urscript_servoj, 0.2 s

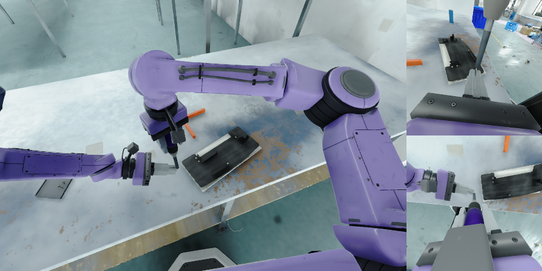R joints 105 14 92 97 -37 -115 91, 419 38 239, 2 0 -100, 50 -86 1, 37. L joints 115 41 27 113 54 -43 43, 421 54 86, 1 -94 -34, -100 -1 0, 0. Torso joints 684. Base. Camera 125 -10 633, 61 -8 -78, -14 -99 0
servoj([1.8346, 0.2528, 1.6109, 1.6856, -0.6442, -2.0134, 1.5910]) # right
rq_move(155) # right
servoj([2.0078, 0.7176, 0.4628, 1.9805, 0.9489, -0.7584, 0.7436]) # left
rq_move(254) # left
set_torso([0.684])
set_base([0.000, 0.000, 0.0000])

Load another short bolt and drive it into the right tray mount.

servoj([1.8588, 0.2660, 1.6219, 1.6949, -0.6283, -2.0129, 1.5911]) # right
rq_move(253) # right
servoj([2.0064, 0.7186, 0.4626, 1.9804, 0.9489, -0.7587, 0.7427]) # left
rq_move(241) # left
set_base([0.000, 0.000, -0.0002])
